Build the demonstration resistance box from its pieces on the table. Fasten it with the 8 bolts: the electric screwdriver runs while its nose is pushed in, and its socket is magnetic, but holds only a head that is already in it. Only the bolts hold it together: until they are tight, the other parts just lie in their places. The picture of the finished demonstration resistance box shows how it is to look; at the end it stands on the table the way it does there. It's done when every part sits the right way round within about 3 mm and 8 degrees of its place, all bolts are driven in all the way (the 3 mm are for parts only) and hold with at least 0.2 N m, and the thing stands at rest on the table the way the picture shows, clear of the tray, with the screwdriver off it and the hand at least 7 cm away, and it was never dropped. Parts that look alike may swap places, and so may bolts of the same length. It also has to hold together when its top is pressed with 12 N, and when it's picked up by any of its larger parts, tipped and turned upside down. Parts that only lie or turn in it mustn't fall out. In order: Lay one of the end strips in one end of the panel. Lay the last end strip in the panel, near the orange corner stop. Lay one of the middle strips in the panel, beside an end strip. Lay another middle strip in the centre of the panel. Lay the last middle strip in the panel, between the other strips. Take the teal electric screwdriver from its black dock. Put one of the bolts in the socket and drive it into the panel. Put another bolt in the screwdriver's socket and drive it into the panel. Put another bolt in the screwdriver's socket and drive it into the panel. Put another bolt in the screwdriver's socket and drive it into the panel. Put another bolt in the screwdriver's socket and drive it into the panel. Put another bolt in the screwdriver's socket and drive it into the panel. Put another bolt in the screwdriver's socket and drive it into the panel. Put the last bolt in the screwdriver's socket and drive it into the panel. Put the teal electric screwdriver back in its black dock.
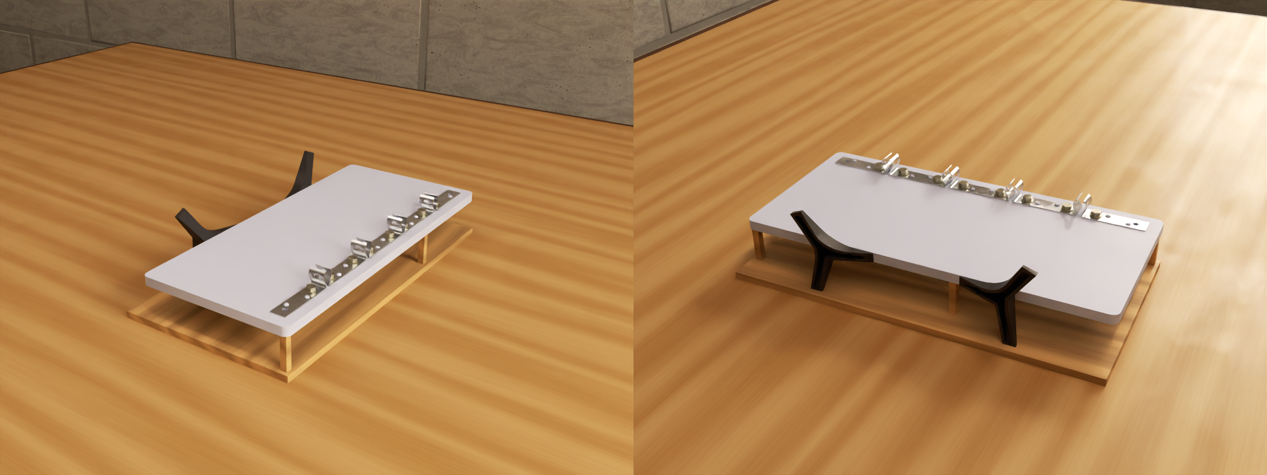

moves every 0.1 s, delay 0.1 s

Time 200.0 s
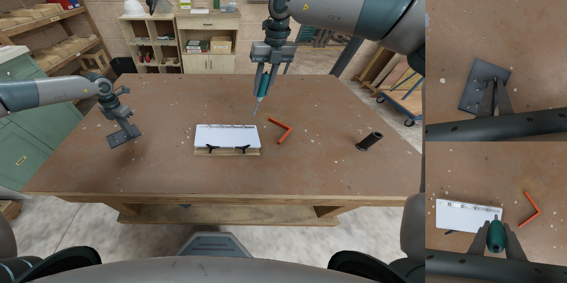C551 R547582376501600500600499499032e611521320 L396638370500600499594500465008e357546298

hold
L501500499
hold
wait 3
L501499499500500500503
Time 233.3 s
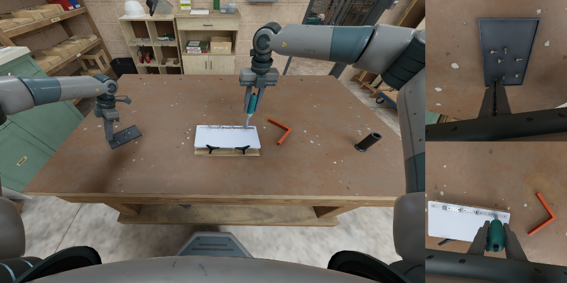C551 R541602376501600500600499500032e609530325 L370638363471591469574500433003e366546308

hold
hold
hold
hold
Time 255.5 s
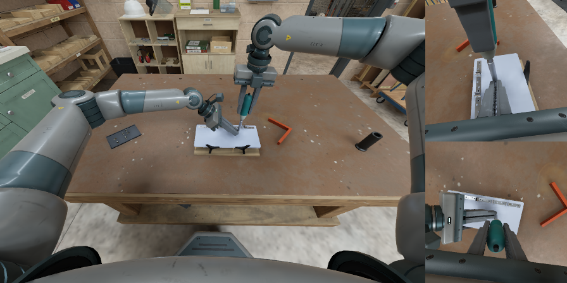C551 R531595365494600499600506500032e610527323 L528627365571571500500500400013e403567331

hold
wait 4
R500497499 L499501499
R500493499 L497496499
R501488501 L491490499
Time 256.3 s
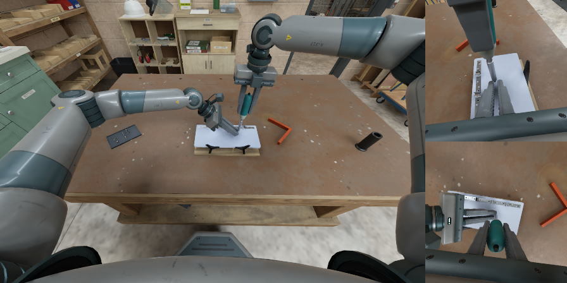C551 R531595365494600499600506500032e610527323 L528627365571571500500500400009e403567331

R502481505500500499500 L481479499500500501500
R503480512500500498500 L469474498499499502500
R506488523501500496500 L454478499496497505500
R508500529501500495500 L442489499494495509500
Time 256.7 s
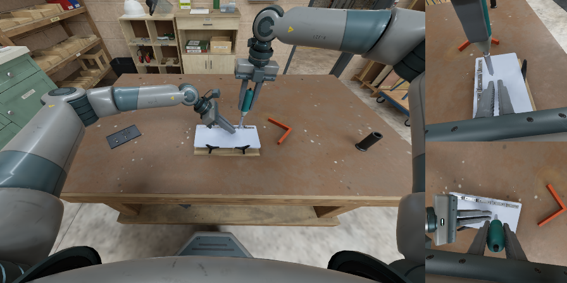C551 R532590368495600499600505500032e607524323 L521620364569572500501500400009e395562329

R509514524501500495500e485505509 L435498499492494511500
R507520514 L433504497492494513500
R504518505 L433505496492493513500e470483483
R502512501 L432505495492493513500
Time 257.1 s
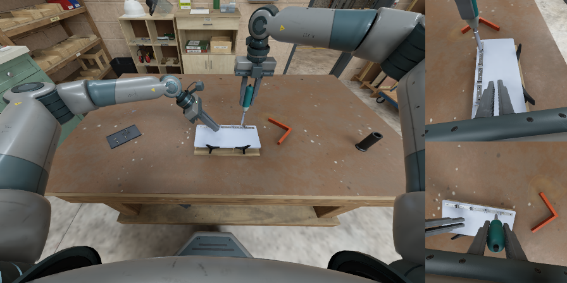C551 R535595376500600500600500500032e605526325 L499620364560580498509491401009e384556322

L430504497493492513500
L429504497493492514500
L430503498493492514500
L431503497493492514500e479486483
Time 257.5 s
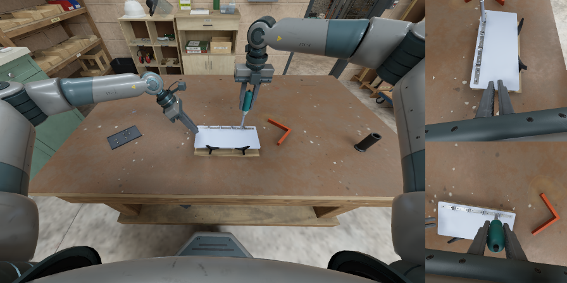C551 R535599376500600500600500500032e605528326 L472623363545589496522485404009e373553315

Re497504501 L431504497494492514500
L430506497495492514500e481489483
Re497505501 L431508499495491514500
L433507499495491514500e487490486
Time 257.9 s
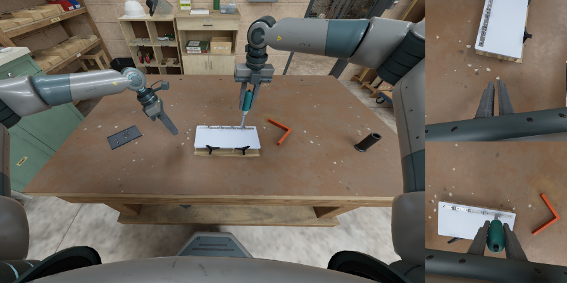C551 R535599376500600500600500500032e605528326 L451625362533594494532482407009e365549308

Re497505501 L436508498495491514500
L436504498496491514500
L435501500496491514500
L433502499497491514500
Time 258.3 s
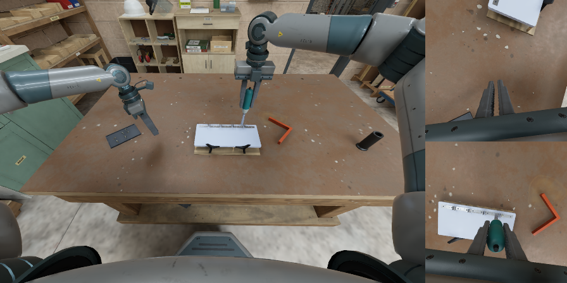C551 R535597376500600500600500500032e605527326 L428625362519598491545483412009e361544302

L433502500497491514500
L434501500498491514500
L434501500498491515500
L435502498498491514500
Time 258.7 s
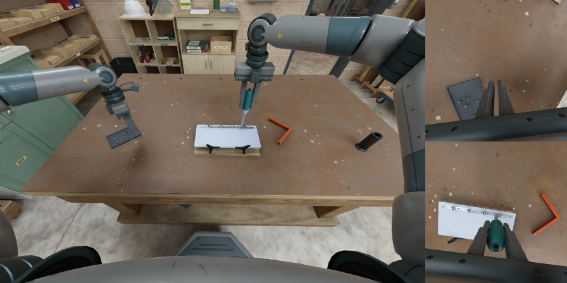C551 R535597376500600500600500500032e605527326 L405627362505599489557488418009e357544298

L437505497498491514500
L443507497499492513500e496500494
L451511498500493511500
R501499499 L461512499500495509500
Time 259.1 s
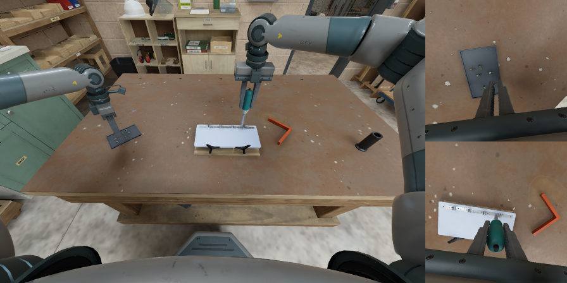C551 R535597376500600500600500500032e605527326 L383629361491599486566496425009e354543294

L475514499500497506500
L488513498
hold
L500503499
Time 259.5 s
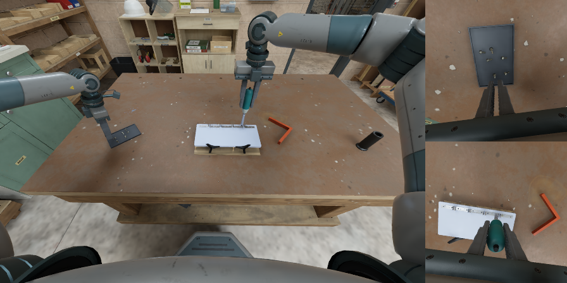C551 R535596376500600500600500500032e605527326 L375633361485598485569500428009e354545294

hold
L501499499
hold
hold
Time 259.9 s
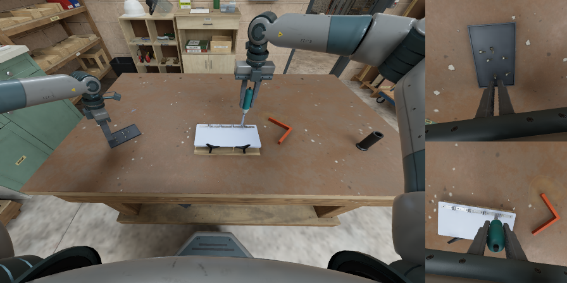C551 R535596376500600500600500500032e605527326 L375634361485598486569500428009e354545294

hold
hold
hold
hold
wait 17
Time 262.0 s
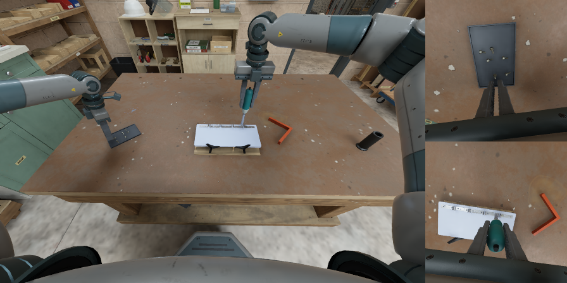C551 R535596376500600500600500500032e605527326 L375634361485598486569500428009e354545294

hold
hold
hold
hold
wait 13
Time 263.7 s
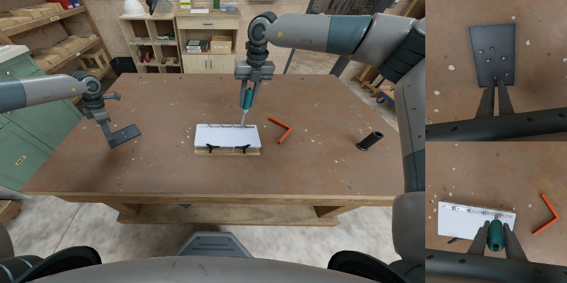C551 R535596376500600500600500500032e605527326 L375634361485598486569500428009e354545294

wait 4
R501499499
R501500498 L500499500501500499500
R501502498 L500499500503501497500
R501504498 L500500499504502495500
L501500499506503493500
R501501499 L501501499507504492500
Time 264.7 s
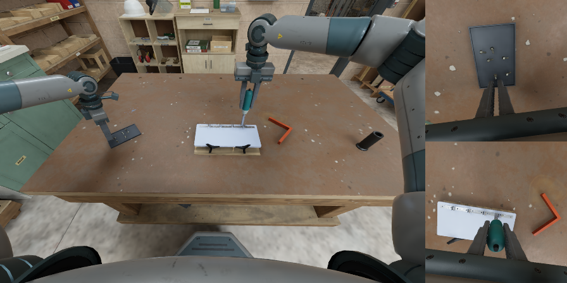C551 R535598376500600500600500500032e605528326 L374634361491599491567500426009e352546291

R501499499 L501501500508504491500
L501502500508504492500
L501504500506502494500
L500506500
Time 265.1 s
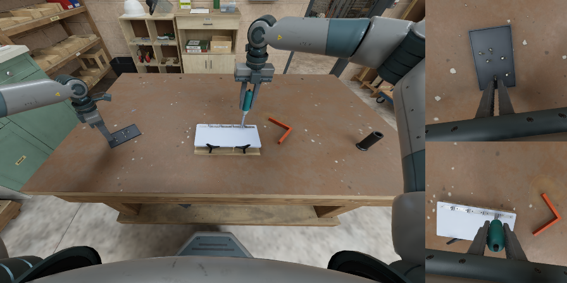C551 R535598376500600500600500500032e605528326 L374635361498600499564500423009e347548284

L501506500
L501504499
L501502499
hold
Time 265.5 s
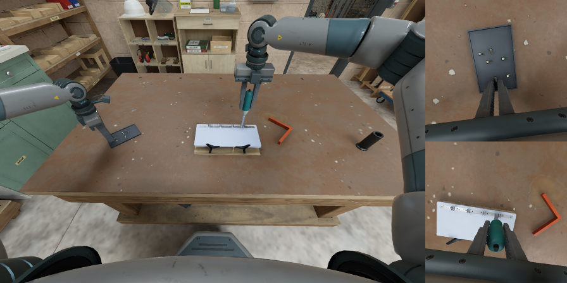C551 R535598376500600500600500500032e605528326 L375637361499600500564500423009e347548284

L500499499
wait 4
R501499499 L501498499500500500503
R501501499 L501498499500500500503
R501503499 L501499499500500500497
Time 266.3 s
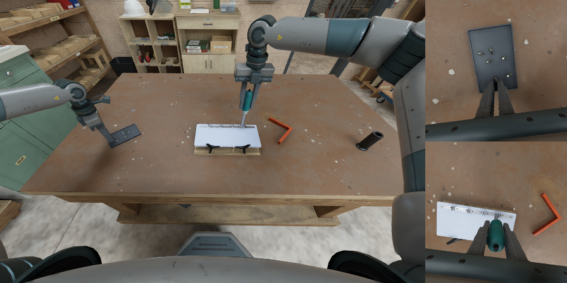C551 R535598376500600500600500500032e605528326 L374637361500600500564500423012e347549284

R501505499 L502499500
R501505499
R501505499 L503499501
R501506498 L503499501
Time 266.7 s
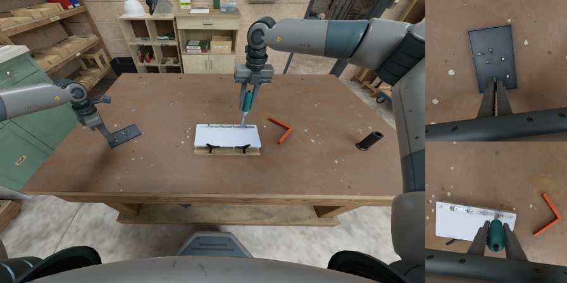C551 R536599376500600500600500500032e605529326 L375638362500600500564500423005e347549284

hold
hold
hold
L501498499500500500495
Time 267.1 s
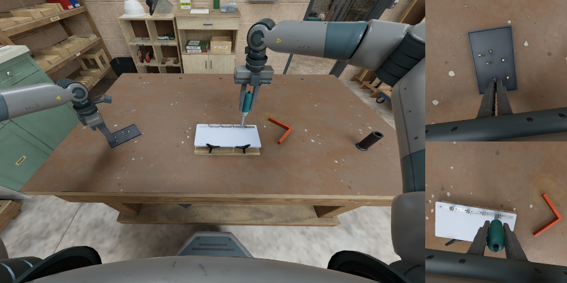C551 R536600376500600501600500500032e605529326 L375638362500600500564500423005e348549285

hold
hold
R501503499
hold
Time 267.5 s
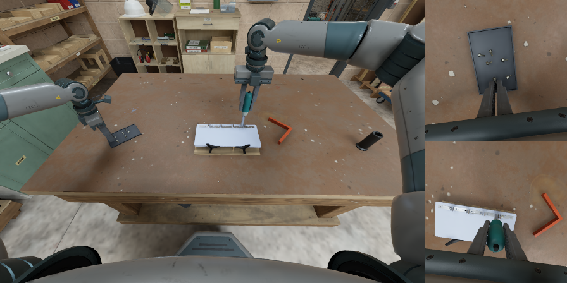C551 R536600376500600500600500500032e605529326 L375637362500600500564500423005e348549285

hold
hold
hold
hold
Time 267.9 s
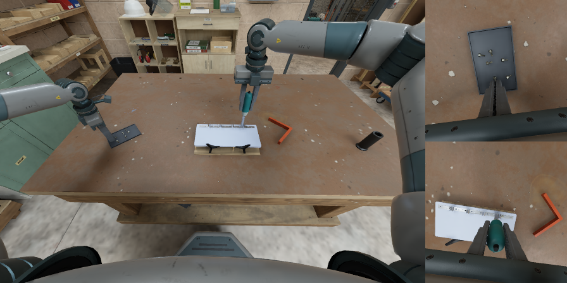C551 R536600376500600500600500500032e605529326 L375637362500600500564500423003e348549285

hold
hold
hold
hold
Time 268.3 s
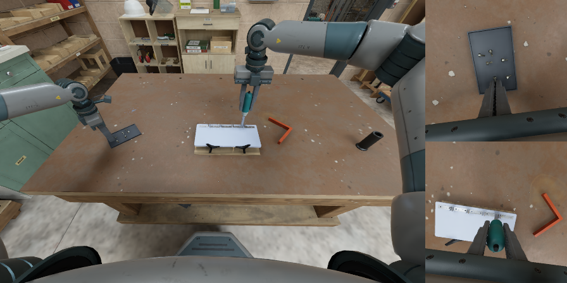C551 R536600376500600500600500500032e605529326 L375637362500600500564500423003e348549285

hold
hold
hold
hold
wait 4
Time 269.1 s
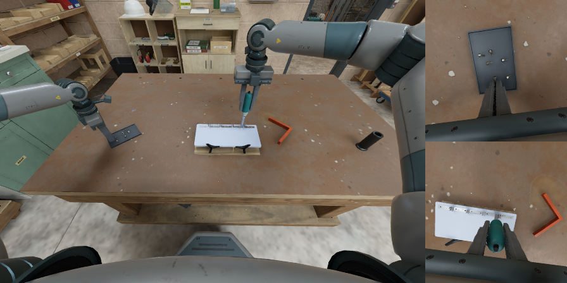C551 R536600376500600500600500500032e605529326 L375637362500600500564500423003e348549285

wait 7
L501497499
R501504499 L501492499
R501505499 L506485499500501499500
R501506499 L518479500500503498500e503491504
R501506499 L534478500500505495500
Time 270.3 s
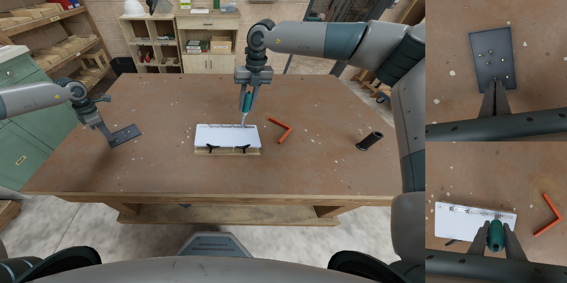C551 R536600376500600500600500500032e605529326 L376635362500600500564500423003e348547284

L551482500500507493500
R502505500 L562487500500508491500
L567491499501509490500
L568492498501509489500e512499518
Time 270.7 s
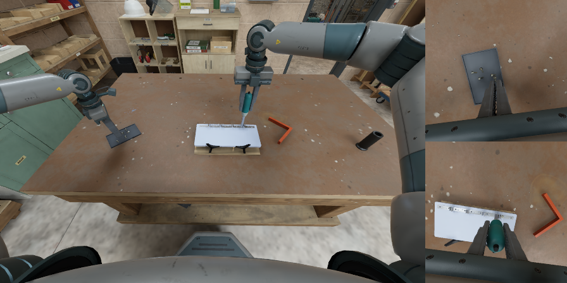C551 R536601377500600500600500500032e605530327 L393629363508600500557495418004e350546289

R501504499e498500502 L570492498501509489500
L570491498501509489500
L570491498502509489500
L569493498502509489500
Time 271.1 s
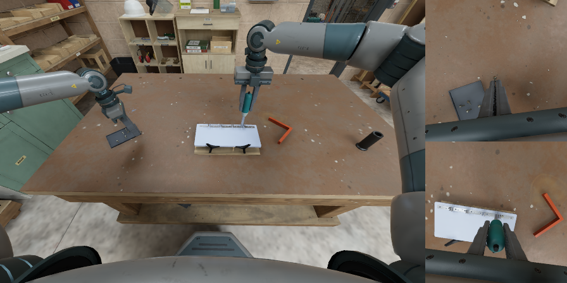C551 R535602377500600500600500501032e605530327 L420627362522598500545490412003e355545296

L567493499503509488500
L567493500503509489500
L568493500503508489500
L569492501503508489500
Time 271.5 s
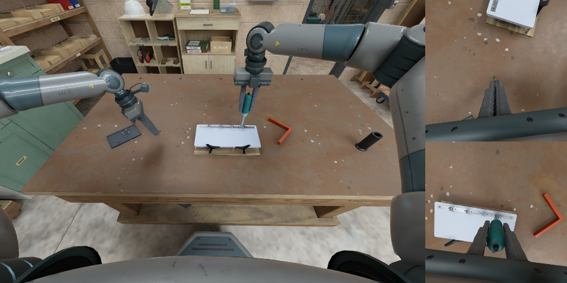C551 R535602377500600500600500500032e605530327 L443625363534594500534488407003e361547303

L570492502504508489500
L569492502504509489500e526508526
L568494501504508489500
L568493501505508489500
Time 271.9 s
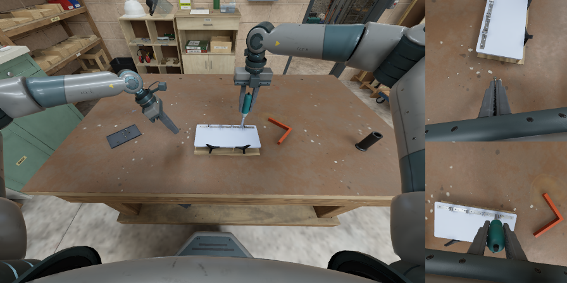C551 R535603376500600500600500500032e605530327 L467624364546589500523488403003e370551312

L569493501505508489500e531511525
L570491501505508489500
L570490500505507489500
L570490498506507489500
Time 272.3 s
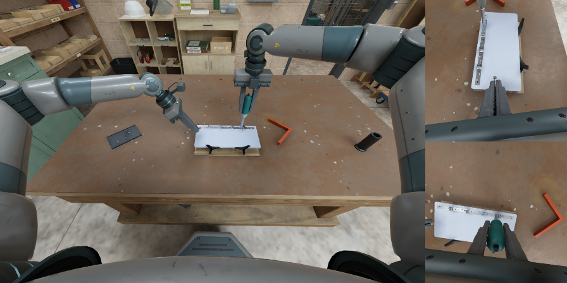C551 R535602376500600500600500500032e605530327 L487621364555583500513491401003e381554321

L569490498506507489500e536512521
L567491500506507489500
L561495503506506489500
L550504503505505491500
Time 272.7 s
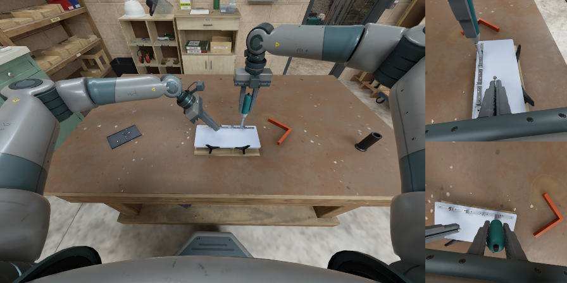C551 R535603376500600500600500500032e605530327 L511619365565576500504496400003e393559328

L533514501504503494500
L517521499
L506521499501500498500
L501518498
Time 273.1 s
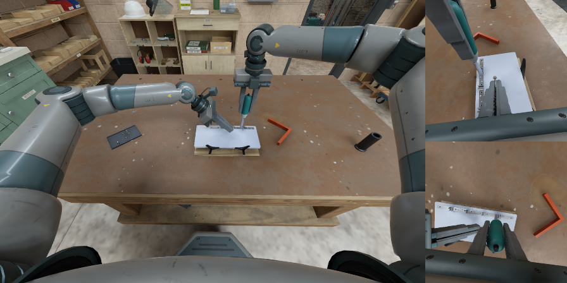C551 R535603376499600500600501500032e605530326 L522623365570571500500500400003e399566330

L499512499
L499508499
L499505499
L499504499
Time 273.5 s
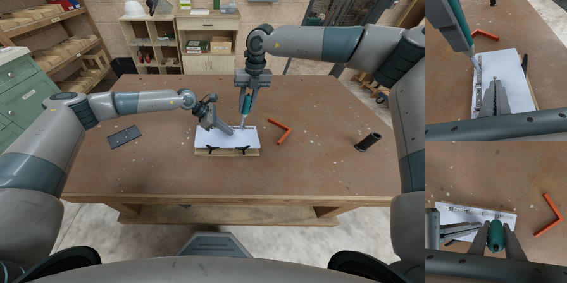C551 R535603376500600500600500500032e605530327 L522627365571571500500500400003e398568330

hold
hold
hold
hold
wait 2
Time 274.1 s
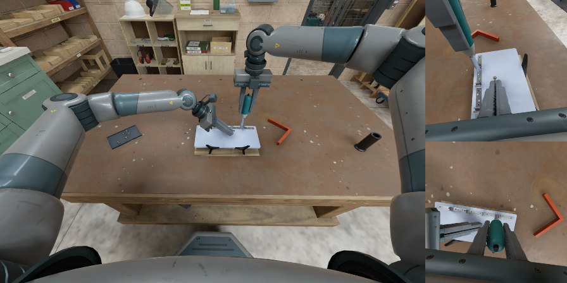C551 R535603377500600500600500500032e605530327 L522627365571570500500500400003e398568330

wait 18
R501503499
R501500500
R500497500
R500494500
R500493499
R500490499
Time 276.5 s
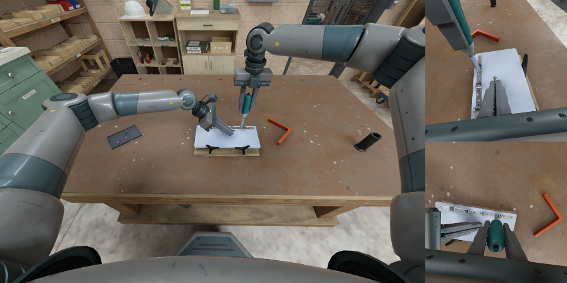C551 R535602376500600500600500500032e605530326 L522627365571570500500500400003e398568329

R500487498
R500486499
R501483498500500502500
R503477494500500507500
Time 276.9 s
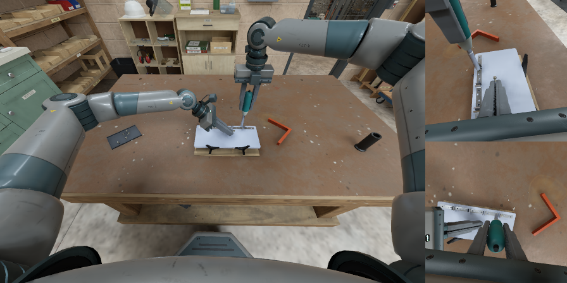C551 R535598376499600500600501500032e605528326 L522627365571570500500500400003e398568329

R507477487500500516500
R512484478500500527500
R514496474500500533500 L500505498
R511506475500500532500e564541460
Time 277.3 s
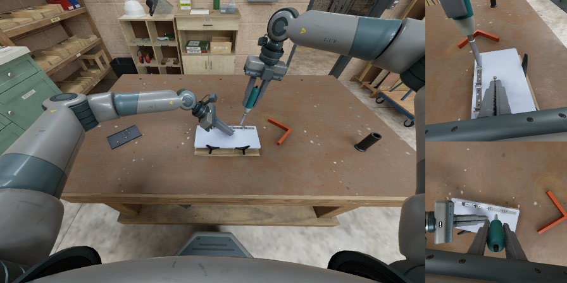C551 R539592369469595501595531500032e622533317 L522627365571570501500500400003e398568329

R504512480500500524500
R497514488499500514500
R495512494
R496507498
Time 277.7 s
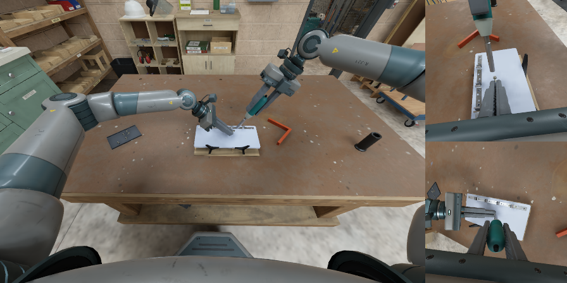C551 R539597366453588500588547500032e634542309 L522627365571570501500501400003e398568329

L499504498
hold
hold
hold
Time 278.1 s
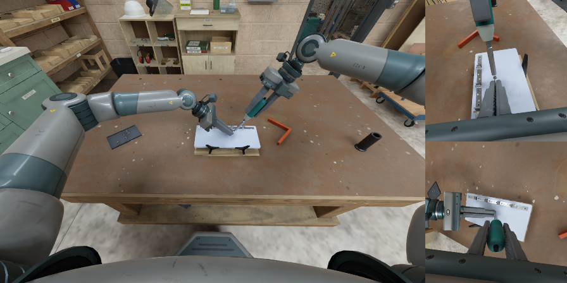C551 R539598365453588500588547500032e634543309 L522627365571570501500501400003e398568329

hold
hold
hold
hold
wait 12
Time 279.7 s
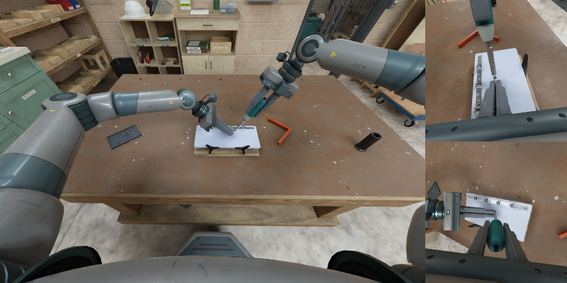C551 R539598365453588500588547500032e634543309 L522627365571570501500501400003e398568329

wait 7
R498500499
R496502500
hold
R497501500
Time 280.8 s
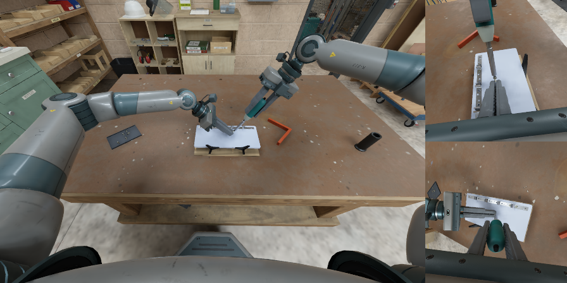C551 R538598366453588500588547500032e633543310 L522627365571570501500501400003e398568329

R497503499
R496506498
R496507498
hold
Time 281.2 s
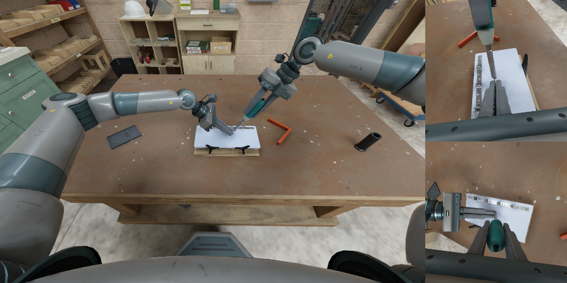C551 R537599366453588500588547500032e633544310 L522627365571570501500501400003e398568330

R499503499
R500501499
hold
R500501499
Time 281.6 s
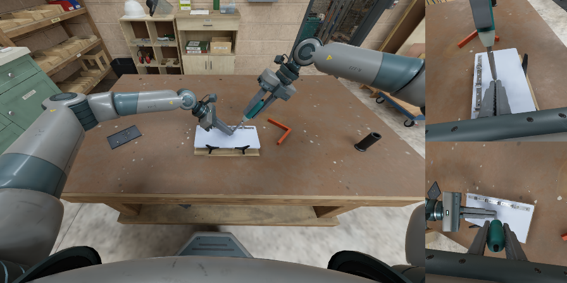C551 R537599366453588500588547500032e633544310 L522627365571570501500501400003e398568330

hold
hold
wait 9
R499502499
R498504499
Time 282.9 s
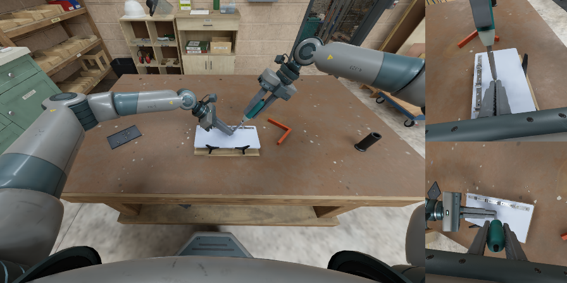C551 R537599366453588500588547500032e633544310 L522627365571570501500501400003e398568330

R497505500
hold
R497504500
hold
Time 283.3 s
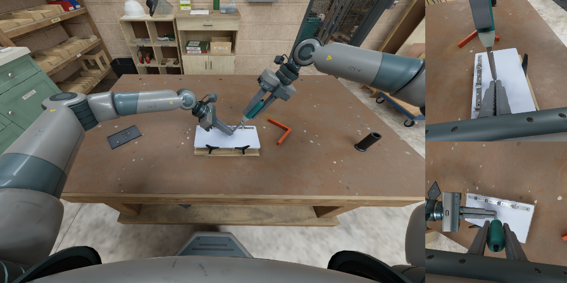C551 R537600366453588499588547500032e633544310 L522627366571570501500501400002e398568330

R499503499
R500500499
R500499499
hold
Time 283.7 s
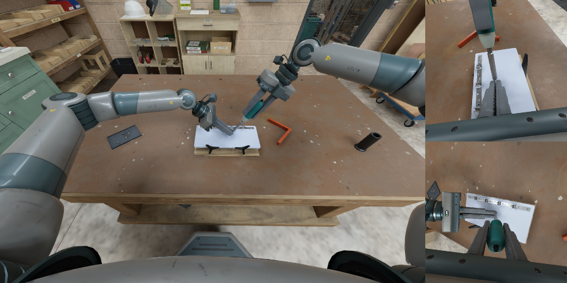C551 R537600366453588500588547500032e633544310 L522627365571571501500501400003e398568330

hold
hold
hold
hold
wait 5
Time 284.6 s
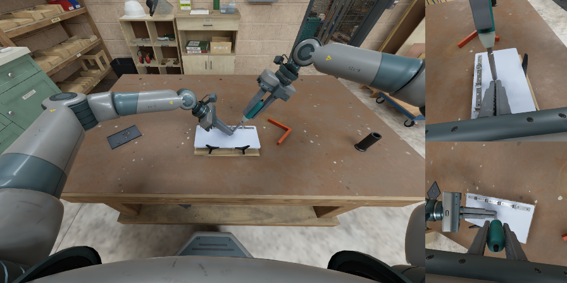C551 R537600366453588500588547500032e633544310 L522627365571570501500501400003e398568330

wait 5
R500499500
R501498500
R501497500
hold
hold
